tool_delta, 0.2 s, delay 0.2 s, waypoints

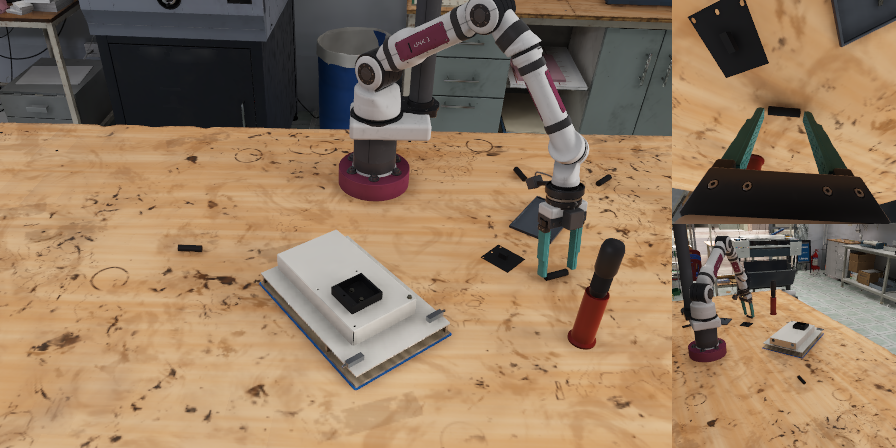R 437 789 927, 7 98 -20, 94 0 34, 57. Camera 815, 0 60 80, 100 0 0

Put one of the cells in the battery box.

R501501503
